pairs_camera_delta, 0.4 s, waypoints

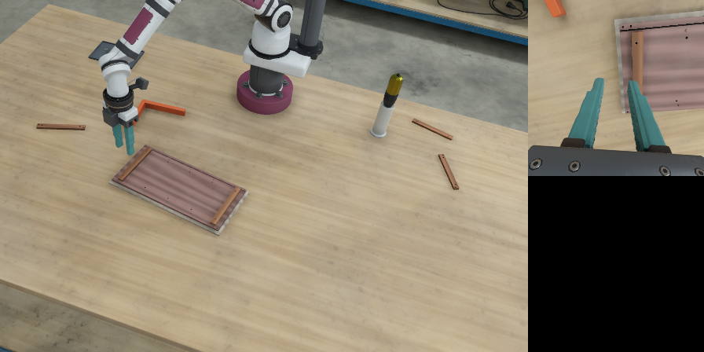R -356 -76 1308, -11 68 73, 80 50 -35, 30. Camera 1781, 9 -66 -75

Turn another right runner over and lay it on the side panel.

position x=-73 y=-58 z=+23 rotation rx=-6.2 ry=+12.7 rz=+22.3
